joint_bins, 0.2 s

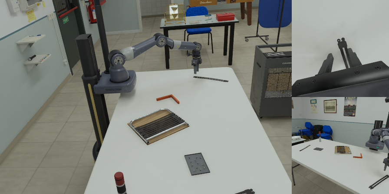R joints -24 83 22 0 75 49, 677 277 62, 0 -1 -100, 42 91 -1, 44. Torso joints 531. Base. Camera 519 -1824 986, -13 87 -48, 99 9 -10

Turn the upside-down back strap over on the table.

128 128 129 128 128 128 103 128 128 142 128
